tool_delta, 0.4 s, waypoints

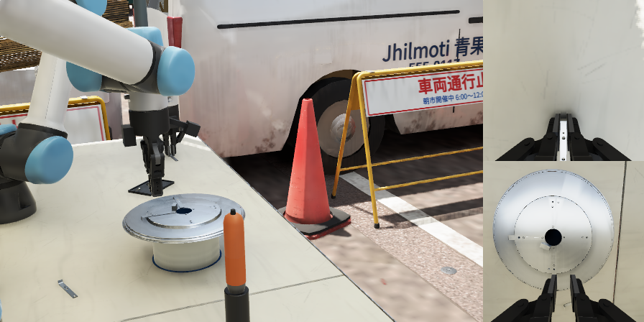R -184 376 1084, 1 100 -1, 31 -1 -95, 19. L -258 532 1868, 0 100 1, 92 0 40, 9. Camera 557, -1 30 95, 100 4 0

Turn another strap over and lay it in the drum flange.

R500500500 L498498488501499500498
